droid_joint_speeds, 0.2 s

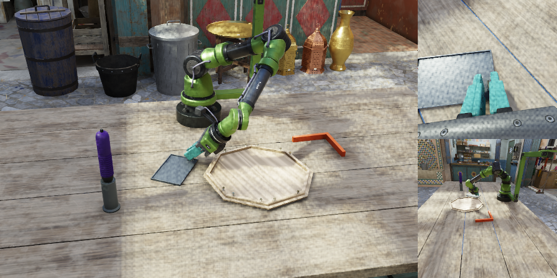R joints -57 63 -63 112 -142 -73 121, 303 -68 794, -39 -59 -71, -88 47 10, 13. Camera 1481 -205 1527, -86 14 -50, 16 99 1

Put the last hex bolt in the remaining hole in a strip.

[0.06, 0.04, 0.02, -0.06, 0.06, -0.09, 0.09, 0.83]
